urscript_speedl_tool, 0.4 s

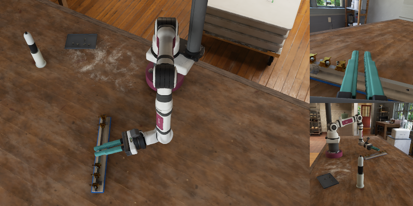R -214 1023 467, -97 13 -21, -21 -1 98, 10. Camera 1848, -1 84 55, 100 1 0

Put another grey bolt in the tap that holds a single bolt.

speedl(in_tool([0.014, -0.003, -0.001, -0.14, 0.04, 0.15]), a=5)
rq_move(191)
